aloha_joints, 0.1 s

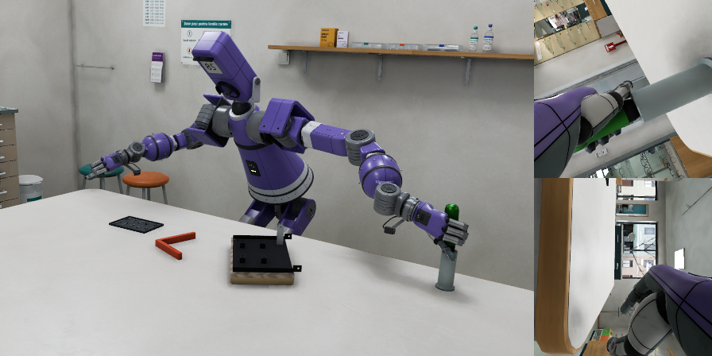R joints 159 131 -135 115 109 -10 -104, 428 -512 816, 72 -49 -49, 67 69 28, 23, tips 15 20 124, 15 73 126, 6 43 74, -10 41 66. L joints 65 90 -56 54 14 -52 26, 270 910 895, -62 74 -25, -76 -65 -1, 0, tips 63 -97 78, 22 -56 93, 5 -50 87, -12 -47 82. Torso joints 294. Base. Camera 1587 1303 1324, -76 -61 -23, -63 78 4
[1.139, 1.576, -0.971, 0.936, 0.247, -0.899, 0.461, 0.00, 0.063, -0.097, 0.078, 0.022, -0.056, 0.093, 0.005, -0.050, 0.087, -0.012, -0.047, 0.082, 2.766, 2.294, -2.348, 2.011, 1.898, -0.178, -1.822, 0.24, 0.015, 0.020, 0.124, 0.015, 0.073, 0.126, 0.006, 0.043, 0.074, -0.010, 0.041, 0.066, 0.294, 0.000, 0.000, 0.000]

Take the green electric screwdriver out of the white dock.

[1.176, 1.550, -0.933, 0.880, 0.261, -0.868, 0.350, 0.00, 0.065, -0.095, 0.080, 0.022, -0.053, 0.090, 0.005, -0.048, 0.083, -0.012, -0.047, 0.079, 2.768, 2.294, -2.349, 2.010, 1.899, -0.180, -1.824, 0.24, 0.015, 0.021, 0.124, 0.016, 0.073, 0.126, 0.006, 0.043, 0.074, -0.010, 0.041, 0.066, 0.294, 0.000, 0.000, 0.000]
